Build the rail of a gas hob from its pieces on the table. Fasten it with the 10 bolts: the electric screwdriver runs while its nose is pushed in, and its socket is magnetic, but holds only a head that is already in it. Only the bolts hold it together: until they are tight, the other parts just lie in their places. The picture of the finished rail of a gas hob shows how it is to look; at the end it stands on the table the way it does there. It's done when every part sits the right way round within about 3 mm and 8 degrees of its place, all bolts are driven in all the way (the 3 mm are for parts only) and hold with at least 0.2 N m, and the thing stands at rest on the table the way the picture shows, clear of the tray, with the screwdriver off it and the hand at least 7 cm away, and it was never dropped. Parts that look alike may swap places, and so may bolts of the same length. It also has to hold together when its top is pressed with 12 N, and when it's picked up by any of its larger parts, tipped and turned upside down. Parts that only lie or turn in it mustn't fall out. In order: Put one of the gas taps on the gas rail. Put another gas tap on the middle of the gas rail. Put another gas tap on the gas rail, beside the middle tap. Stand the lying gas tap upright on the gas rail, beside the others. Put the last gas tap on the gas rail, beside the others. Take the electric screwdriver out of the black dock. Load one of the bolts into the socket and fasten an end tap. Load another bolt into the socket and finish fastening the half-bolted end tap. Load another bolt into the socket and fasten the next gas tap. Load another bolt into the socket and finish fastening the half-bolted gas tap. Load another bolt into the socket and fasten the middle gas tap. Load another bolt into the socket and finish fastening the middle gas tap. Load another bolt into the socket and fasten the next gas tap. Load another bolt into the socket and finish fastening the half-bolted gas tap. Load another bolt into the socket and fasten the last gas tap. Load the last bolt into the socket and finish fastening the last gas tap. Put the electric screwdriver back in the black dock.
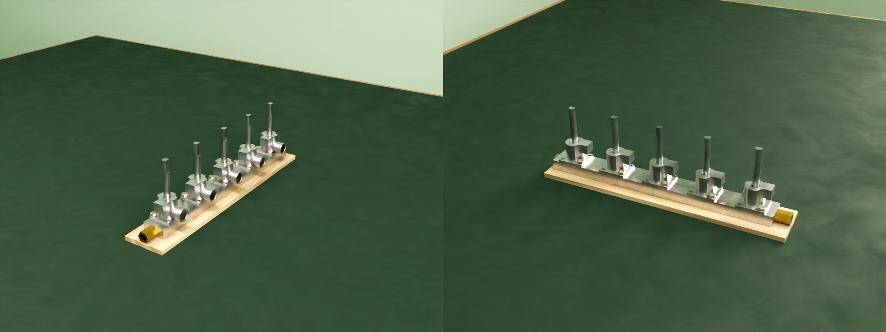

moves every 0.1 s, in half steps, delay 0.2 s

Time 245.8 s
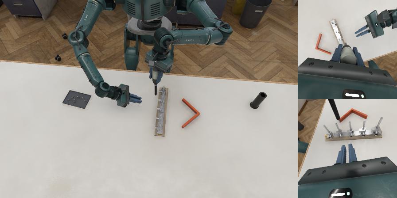C559 R478731389579560508509502400009e402680450 L500689394485597480420500561032e574657432

R416516520495480529500 L546544533502480500500
R415516518493480529500 L524552517
R417514518493478527500 L507552507500496500500
R417516518493480527500e477472509 L500552502
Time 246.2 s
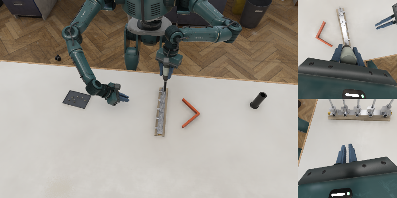C559 R460735393562576516523502403009e396673451 L512696402488597479413500548032e587661439

R417516518491480527500 L500548500
R417514518489480527500 L500540500
R415514518489480527500 L500532502
R415512516489480525500 L500518502
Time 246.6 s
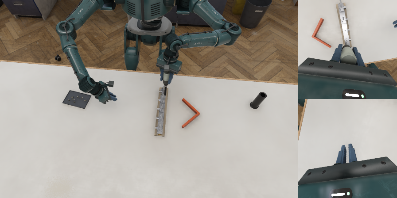C559 R442738397543588519538501408009e390668453 L512707403488597479412500548032e589666441

R415512516487480526500e470476522
R417512516487480524500
R417510514485480524500
R417512514485480524500
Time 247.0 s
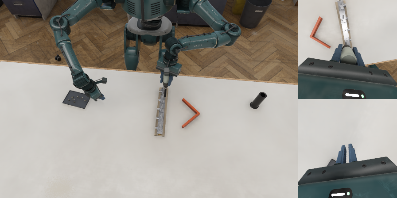C559 R424741401522596515551501414009e383663458 L512711403488597479412500548032e589668441

R417510514483480524500
R417512514482480522500e466484534
R421510513482480520500
R423510511482482520500
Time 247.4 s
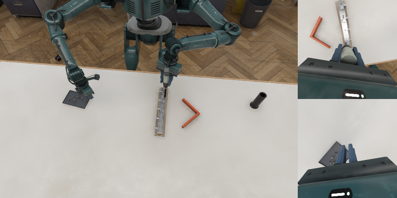C559 R406744404503600504564501423009e375660465 L512711403488597479412500548032e589667442

R431514510482484518500
R455522507489488511500
R480528502496494504500
R494520501
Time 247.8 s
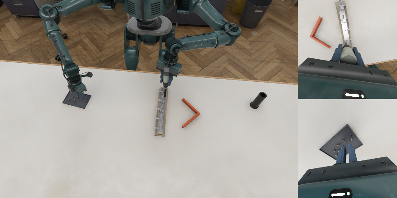C559 R390747407490599490573501432009e368658473 L512711403488597479412500548032e589668441

hold
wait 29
R500502500 L500500500
R498514500 L500504500
R500524500 L498510498
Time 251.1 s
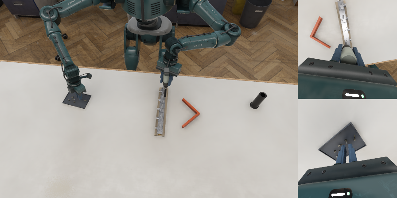C559 R389750407489599490574501433009e368660474 L512711403488597479412500548032e589668441

R500524500 L498512498
R500516500498498500500 L498512500
L500510500
R500502502500500500491 L498508500
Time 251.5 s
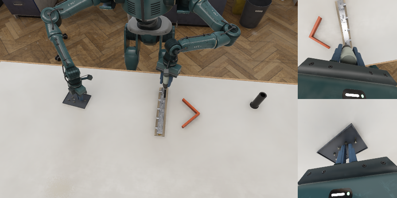C559 R389754407489599490574501433009e369662473 L512713402488597479412500548032e589669441

L500506498
L500504498
L502502500
L502502502
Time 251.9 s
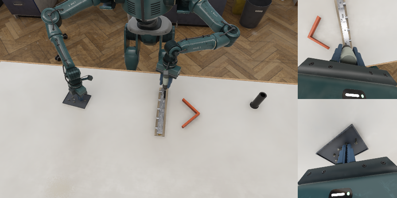C559 R389755407489599489575501433003e369663473 L511715402488597479412500548032e589670442

hold
L500502504
hold
L498502502
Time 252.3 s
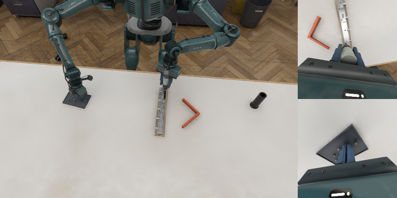C559 R389755407489599489575501433003e369663473 L512715402488597478412500548032e589670442

L496498498
hold
L500500498
L502502500
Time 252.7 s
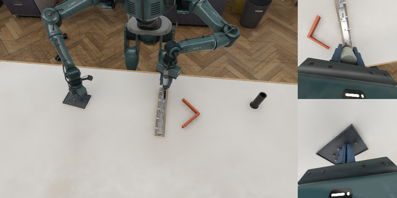C559 R389755407489599489575501433003e369663473 L511716403489597479412500548032e589670442

L502502500
hold
hold
hold
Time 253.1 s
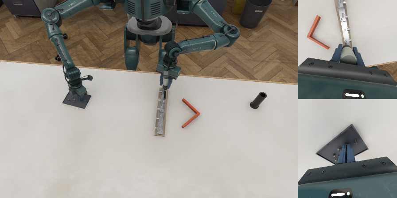C559 R389755407489599489575501433003e369663473 L512716402488597479412500548032e589670442

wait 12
R500498500 L500500500
R506482499502502500500 L500506500
R514466498504504498500 L500512500
R541466493509510491500 L500512500
R571476490516518484500 L500514500
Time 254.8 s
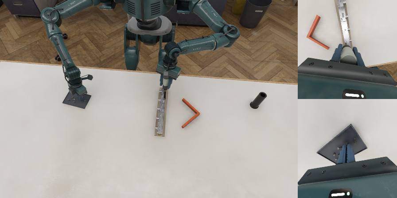C559 R390752407489599490574501433003e369662473 L512717402489597479412500548032e589671442

R587484488520520480500e535500456
R591486487520522478500
R593486485518522478500 L500510500500500500500
R593486485515522476500
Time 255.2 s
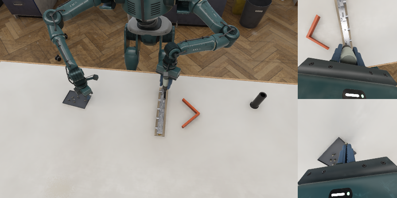C559 R405747404501600502565501424003e373661467 L511718402489597479412500548032e589671442

R593486485515524474500
R591486486515522474500e537512472
R591486486513522474500
R593486485513522474500
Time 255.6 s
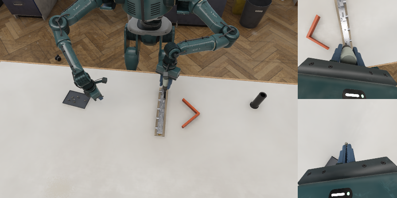C559 R425744401521597513551501414003e381664459 L511718402489597479412500548032e589672442

R591486486511522473500 L500512500
R592484481511522473500
R592482481509522473500e528518485
R592484481507522471500
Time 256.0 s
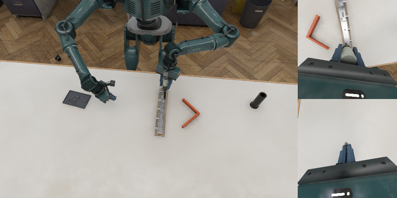C559 R445740398542589517536501407003e389668455 L511718402489597479412500548032e589671442

R590482480507524471500
R590482480507524471500 L500510500
R594482479503522471500e527522493
R590482480501522472500
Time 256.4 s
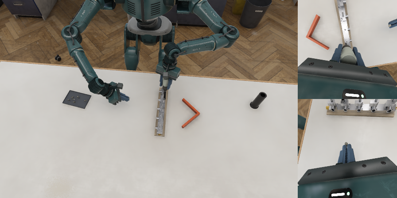C559 R465736394562577513519502402003e395673452 L511718403489597479412501548032e589672442

R590480480501522470500
R590480480501522470500 L502512500
R590480478501524470500
R588482478499524472500e532528498
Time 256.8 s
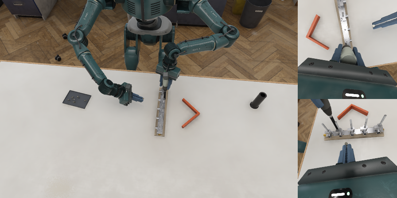C559 R484732390579561503503501400003e401679451 L511718402489597479412500548032e589671442

R584482478497522472500 L500510500
R578482479495520474500
R556496483496514480500
R531512490497508488500
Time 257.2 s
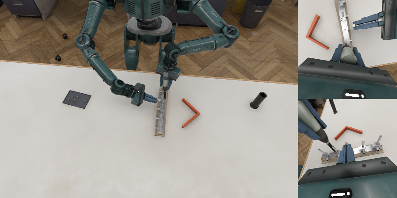C559 R503728385589543488486502401003e409686450 L511719402489597479412500548032e589671442

R511516495
R504512498500502498500 L500510500
R500512500
R500510500 L500512500
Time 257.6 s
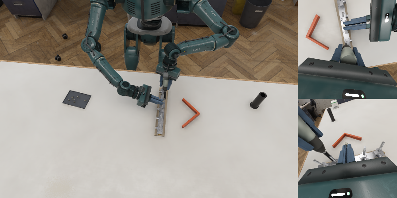C559 R509729383592536482481501402003e415692452 L511719402489597479412500548032e589671442

R500508498
R500508498
hold
hold
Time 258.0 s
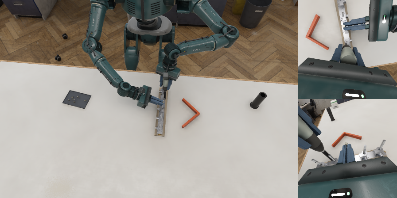C559 R509731383592535482481501402003e416693452 L511719402489597479412500548032e589672442

R500504500500500502500
hold
L500504500
L500496500
L500498500
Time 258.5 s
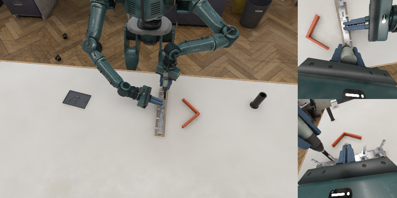C559 R509731383592536482480501402003e416693452 L511719402489597479412500548032e589672442

hold
hold
hold
hold
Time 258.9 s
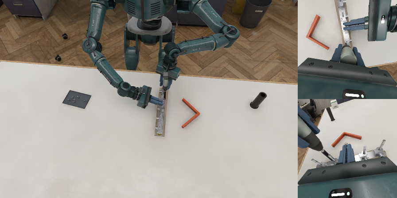C559 R509731383592536482481501402003e416693452 L511718402489597479412500548032e589671442

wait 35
L500500500
L500494500
L500486500
L500470500
L500460500
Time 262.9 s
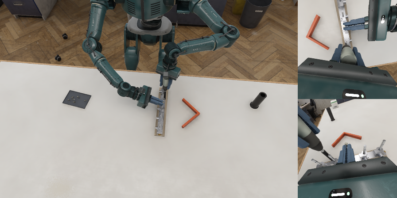C559 R509731383592536482481501402003e416693452 L512718403489597479412500548032e589671442

L500456500
R498498500 L498450500
R494486501 L498434500
R484478502 L491424495500502500500
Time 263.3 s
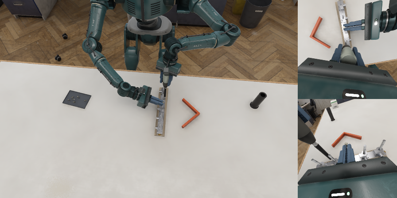C559 R509731383592536482481501402003e416693452 L512709403489597479412500548032e589668441

R460486505 L474428481500508500500e469462475
R440496507e451494514 L454440465500516500500
R434498506 L440456453500520500500
R442496507 L434466449498522500500
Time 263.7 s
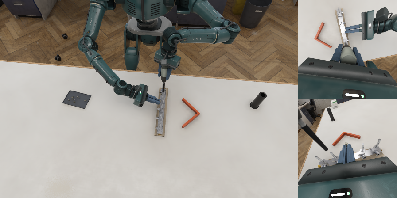C559 R503728384591537482480501402003e410692452 L508694400487597480414500552032e585662438

R459502507 L436476451498522500500
R474498503 L445482458498520500500
L463496472500514500500
R498500500 L482506484500506500500
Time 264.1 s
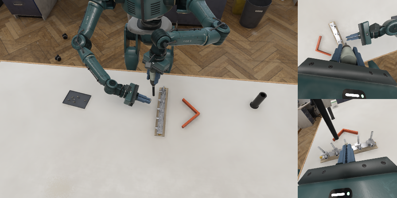C559 R492728385592536482480501402003e401691456 L494687389484597482424500565032e570656431

L493506493498502500500
hold
hold
hold
